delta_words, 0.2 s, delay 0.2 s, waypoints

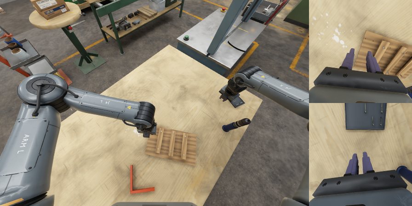R 491 645 351, 26 95 14, 56 -3 -83, 17. L -37 644 117, 1 100 -1, 100 -1 -9, 38. Base. Head 0 64. Camera 724, 0 90 44, 100 0 0

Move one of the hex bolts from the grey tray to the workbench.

R right 88 down 19 near 11 tipaway 4 cw 8 tipright 4 L right 0 tipaway 0 B500500500 E501500
